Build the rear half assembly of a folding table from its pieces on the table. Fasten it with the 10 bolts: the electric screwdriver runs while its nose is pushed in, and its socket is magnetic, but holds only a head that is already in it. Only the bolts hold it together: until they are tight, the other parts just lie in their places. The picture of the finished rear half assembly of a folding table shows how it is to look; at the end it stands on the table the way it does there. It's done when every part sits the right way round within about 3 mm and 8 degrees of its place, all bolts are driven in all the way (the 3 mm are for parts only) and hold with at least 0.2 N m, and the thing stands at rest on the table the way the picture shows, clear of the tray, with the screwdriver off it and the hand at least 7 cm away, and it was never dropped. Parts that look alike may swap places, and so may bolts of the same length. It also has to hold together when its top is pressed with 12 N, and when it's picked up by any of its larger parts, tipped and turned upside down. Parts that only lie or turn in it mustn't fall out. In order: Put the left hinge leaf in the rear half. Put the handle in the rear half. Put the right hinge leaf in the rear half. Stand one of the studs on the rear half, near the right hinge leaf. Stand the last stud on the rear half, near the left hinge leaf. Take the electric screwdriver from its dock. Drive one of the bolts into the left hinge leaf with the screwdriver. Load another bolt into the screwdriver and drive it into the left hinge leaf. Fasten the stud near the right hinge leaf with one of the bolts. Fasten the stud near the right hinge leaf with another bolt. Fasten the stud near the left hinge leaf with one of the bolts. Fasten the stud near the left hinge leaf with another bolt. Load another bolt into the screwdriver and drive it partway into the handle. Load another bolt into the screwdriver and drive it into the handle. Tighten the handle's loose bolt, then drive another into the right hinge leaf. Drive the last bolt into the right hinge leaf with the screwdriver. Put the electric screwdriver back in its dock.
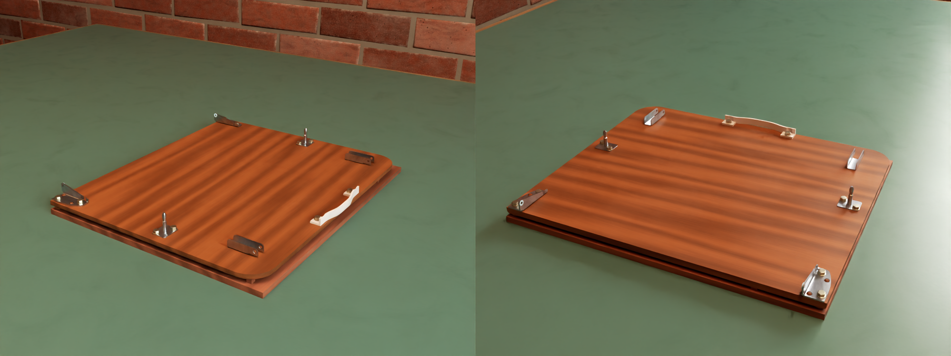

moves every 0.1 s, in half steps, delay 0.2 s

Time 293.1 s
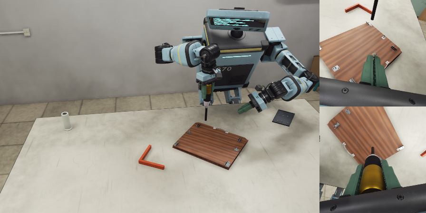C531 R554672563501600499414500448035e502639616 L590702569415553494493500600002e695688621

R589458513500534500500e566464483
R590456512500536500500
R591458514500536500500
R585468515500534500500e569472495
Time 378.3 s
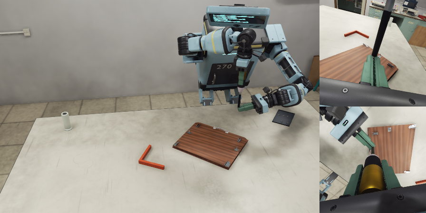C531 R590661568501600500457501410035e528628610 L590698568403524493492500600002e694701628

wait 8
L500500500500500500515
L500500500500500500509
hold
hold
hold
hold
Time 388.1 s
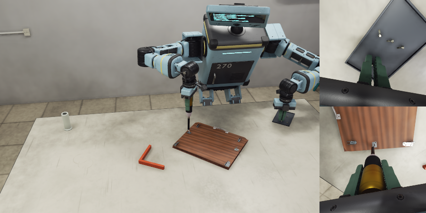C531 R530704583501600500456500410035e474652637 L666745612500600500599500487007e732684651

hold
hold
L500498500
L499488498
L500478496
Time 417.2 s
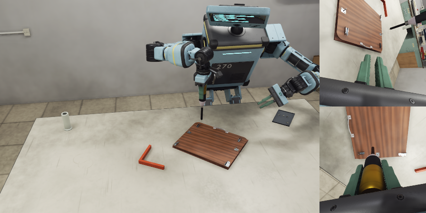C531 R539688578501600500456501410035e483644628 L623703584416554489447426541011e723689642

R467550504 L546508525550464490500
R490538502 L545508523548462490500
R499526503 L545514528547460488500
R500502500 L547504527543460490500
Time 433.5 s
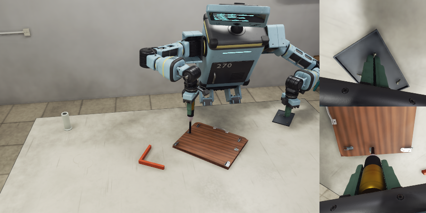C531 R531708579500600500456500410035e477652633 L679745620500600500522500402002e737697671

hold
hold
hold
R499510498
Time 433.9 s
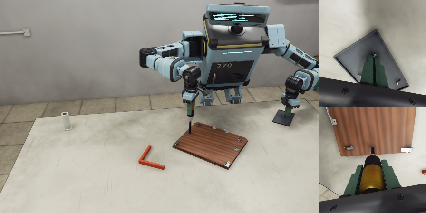C531 R531708579500600500456500410035e477652633 L679745620500600500522500402002e737697671

hold
hold
hold
R502510499
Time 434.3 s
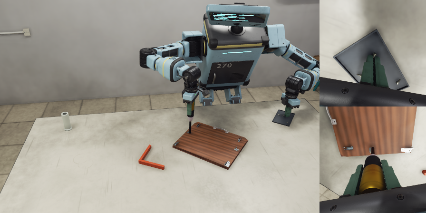C531 R531708579501600501456501410035e477653633 L679745620500600500522500402002e737697671

hold
hold
R500508500
hold
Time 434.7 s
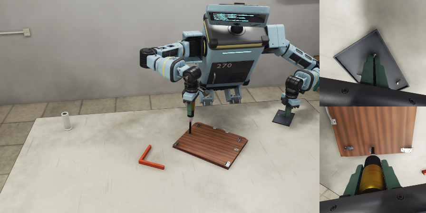C531 R532709579500600501456501410035e477653633 L679745620500600500522500402002e737697671

R500510500
hold
hold
hold
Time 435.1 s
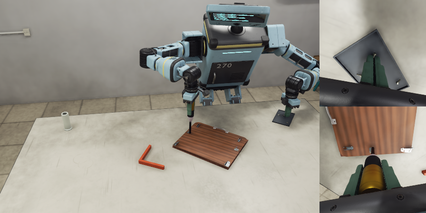C531 R531709579500600500456500410035e477653633 L679745620500600500522500402002e737697671

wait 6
R500506500499498498500
R498498501499494498500
R498494501499490498500
R500496500500488500500
R502496499
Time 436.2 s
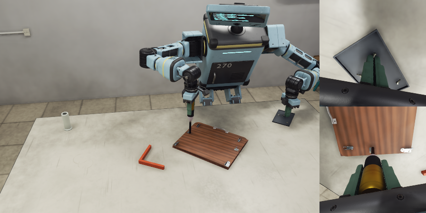C531 R531708579501600500459500409035e476653634 L679745620500600500522500402002e737697671

R500494500500506500500
R500492500500506500500
R500492500500494500500
R502494499
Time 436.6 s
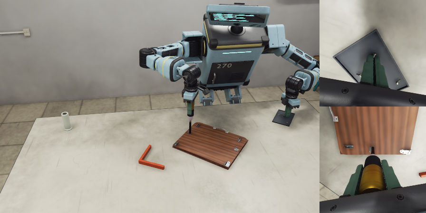C531 R531707579501600500460500408035e476653634 L679745620501600500522500402002e737697671

R502496499500506500500
R501494497500510500500
R499492498500502500500
R500494500
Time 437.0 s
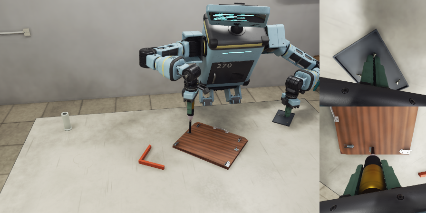C531 R531706579501600500460500408035e477652634 L679745620501600500522500402002e737697671

R501496502500498500500
hold
hold
hold
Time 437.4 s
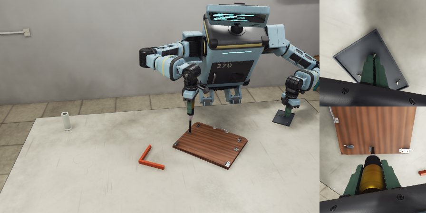C531 R531706579501600500461500408035e477652634 L679745620501600500522500402002e737697671

hold
hold
hold
hold
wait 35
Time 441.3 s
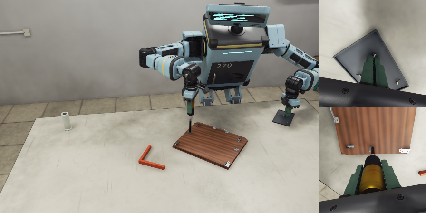C531 R531706579501600500461500408035e477652634 L679745620501600500522500402002e737697671

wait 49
R500496500 L500500500
R499482498 L500484500
R501464497 L500462500
R514442497500508500500 L502436499
R529424493500516500500e523464481 L502418499501502502500
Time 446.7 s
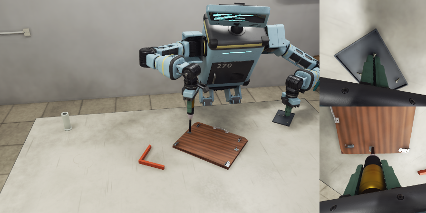C531 R532701579501600500460501408035e477651633 L679740620501600500522500402002e737696670

R552420491500526500500 L492408495500512506500e504468473
R571424490500536500500e549456460 L480408486499526509500e504462460
R579434489503542501500 L462428480498540516500
R582426484498544501500 L451446467493552522500e489476461
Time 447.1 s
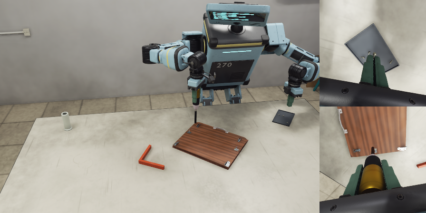C531 R542687577501600501444501417035e484644627 L677723619497600500512500401002e738688664

R579440487500544500500 L444476466492558523500e489486466
R577440488500544500500 L442486466490558523500
R579440487500544500500e569454473 L441492469486556525500
R582440484497544499500 L444494470483554524500
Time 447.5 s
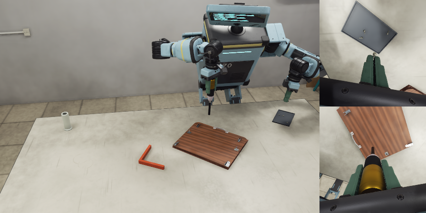C531 R559672574500600501420501440035e499634618 L665715612480598499471493404002e735686656

R583440483497544499500 L446494471481554522500
R583444481500544500500 L444492470478554521500
R582444484500542500500 L443490468474554523500
R575448488498538501500e583464498 L445490468472554522500
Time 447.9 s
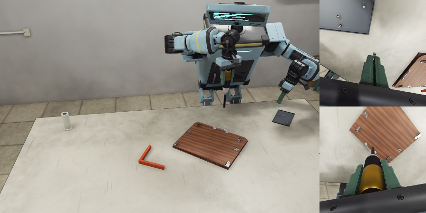C531 R577660570501600500404501470035e517625613 L653713605463593498438474426002e730689651

R555460494498530501500 L445490470472552522500
R535472497497520499500 L444490470470550522500
R516486498499510498500 L445492470466548522500
L445494470463546521500
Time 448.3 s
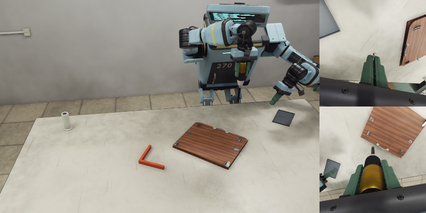C531 R591651568501600499400501494035e531620613 L639711598445583497421447468002e724694647

L445494470463544521500
L444492470460544519500
L444490472458542520500
L444490472457540521500
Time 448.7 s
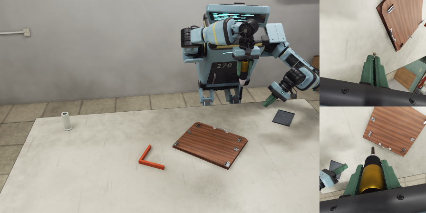C531 R591651568501600499400501494035e532619613 L628710592433574495426433507002e717699643

L446492471454538520500
L445492470452538520500
L445490468452534520500
L446488465450532519500
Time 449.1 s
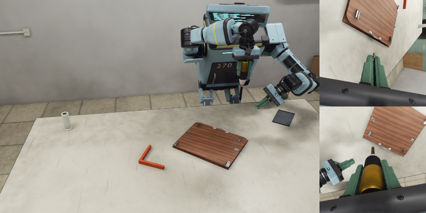C531 R591651568501600499400501494035e532619613 L616708585421561494445433550002e709703640

L448488466448530520500
L447490469448528520500
L448490471445526519500
L448488471443522520500
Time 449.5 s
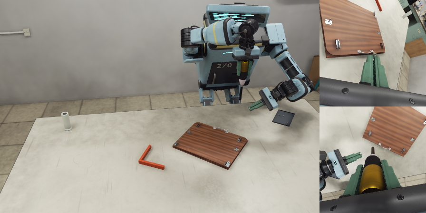C531 R591651568501600499400501494035e532619613 L604705578411546494470452582002e699708637

L452488471445520519500
L458490473449516517500
L466490479458512514500
L475494486469508510500
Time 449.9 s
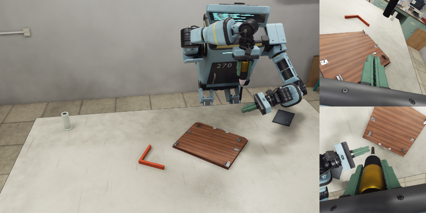C531 R591651568501600499400501494035e532619613 L594703572405529493489487598002e688711635

L487496494482504505500
hold
hold
hold
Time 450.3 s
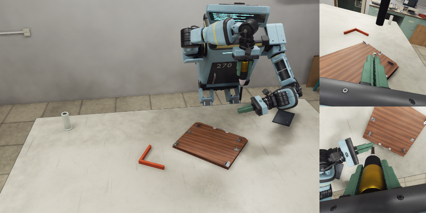C531 R591651568501600500400501494035e532619613 L590702570403524492492501600002e685712635

L500500500
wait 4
R500500500
R498510501
R497524503
R497538503
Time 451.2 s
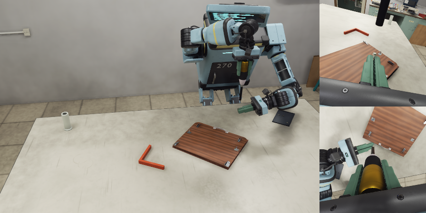C531 R590652568501600499400501494035e531620613 L590702570403524492492501600002e685712635

R499542503
R499532503501502502500e490508497
R501518502
R501506502500500500500
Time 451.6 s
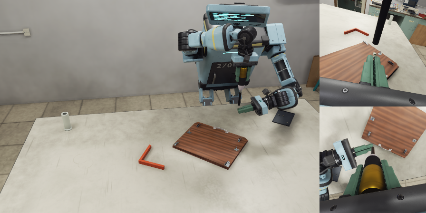C531 R590660569500600500400500495035e528623611 L590702570403524492492501600002e685712635

hold
R500498500
hold
hold
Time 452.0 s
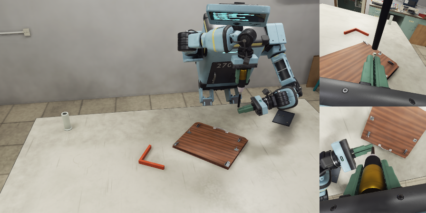C531 R590661569500600500400500495035e528624611 L590702570403524492492501600002e685712635

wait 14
L499496498
L499490496
L499488496
L499490498
hold
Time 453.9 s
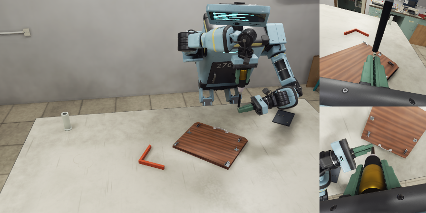C531 R590661569500600500400500495035e528624611 L590700569403524492492501600002e684711634

L500496500
L500496500
L500496500
L500496500
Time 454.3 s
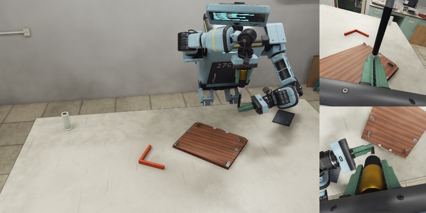C531 R590661569500600500400500495035e528624611 L590699569403524492492501600002e684710634

L500496500
L500494500
L498494501501500502500
hold
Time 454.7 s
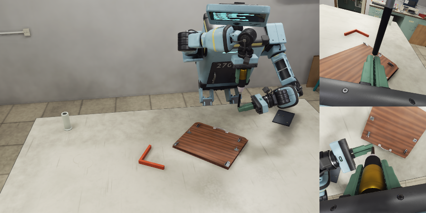C531 R590661569500600500400500495035e528623611 L590699569403525492492501600002e684710634

R500498500 L500500500
hold
L502500499500500500500
hold
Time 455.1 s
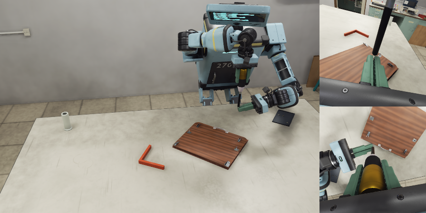C531 R590661569500600500400500495035e528623611 L590699569403524493493501600002e684710634

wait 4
L501498502
R501500502500494500500
R501500502500466500500
R500500500500434500500
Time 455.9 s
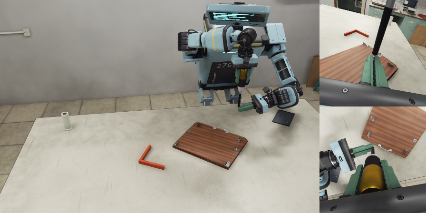C531 R590661569500600500400500493035e528623611 L590699569403524493492501600002e685710634

R500500500500416500500e500510496
R500498500500410500500 L500498500
R501498502500408500500
R501498502500412500500e501508497
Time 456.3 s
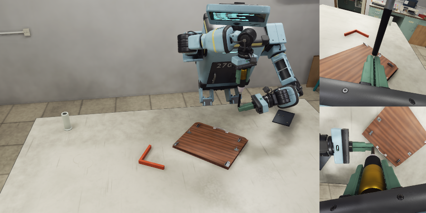C531 R590661569501600500420500440035e528626610 L590699569403524493492500600002e685710633

R501498502500428500500
R498498501500450500500
R498496501500484500500
R500498500501514502500
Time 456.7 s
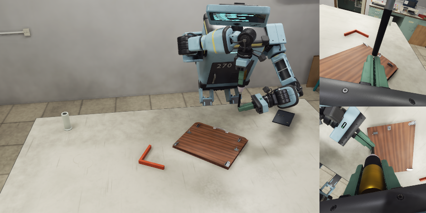C531 R590661569501600500463500407035e528628610 L590698569403524493492501600001e685711633

R500498500501518502500
hold
hold
hold
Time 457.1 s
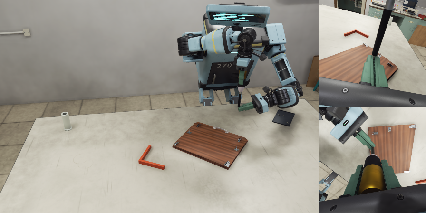C531 R590661569501600500456500410035e528628610 L590698569403524493493501600001e685711633

hold
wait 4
R501498502499500503500
hold
hold
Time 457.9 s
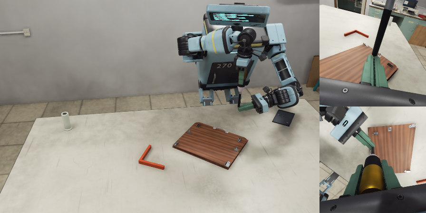C531 R590661569501600500456500410035e528628610 L590698569403524493492501600001e685711633

hold
L500502500500500500514
R498498501 L500502500500500500510
hold
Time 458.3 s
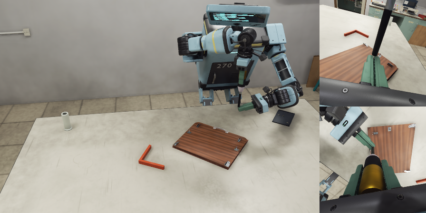C531 R590661569500600500456500410035e528628610 L590699569403524493492501600010e685711633

hold
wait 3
R495496504 L513498501
R487494511 L531498503502500499500
R473516525 L551504510513496495500
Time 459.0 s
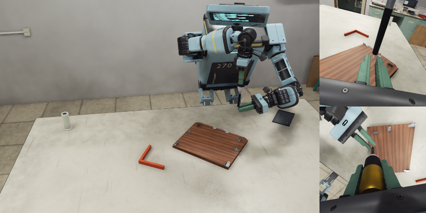C531 R590661569500600500456500410035e528628610 L590699569403524493493500600011e685711634

R461550538e432522507 L564510522531490490500
R451574545 L563516529544486485500
R446578544 L553518531551484483500
R447582546e426540520 L544524532555480481500
